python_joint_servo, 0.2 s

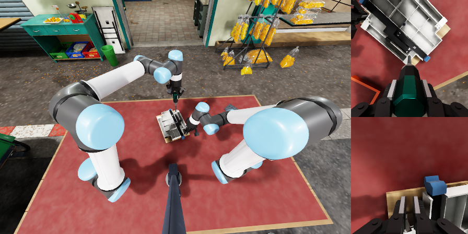R joints 18 3 143 146 73 0, 317 -118 34, -9 29 -95, -29 91 30, 9. L joints 34 21 79 98 90 4, 507 -44 246, -3 0 -100, 50 87 -1, 33. Camera -89 -5 852, 56 -4 -83, -6 -100 0
right.servo_j([0.322, 0.047, 2.503, 2.552, 1.271, 0.008])
right.gripper.move(0.009)
left.servo_j([0.593, 0.368, 1.384, 1.717, 1.569, 0.071])
left.gripper.move(0.033)

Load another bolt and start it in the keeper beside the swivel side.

right.servo_j([0.322, 0.061, 2.508, 2.571, 1.267, 0.007])
right.gripper.move(0.010)
left.gripper.move(0.000)
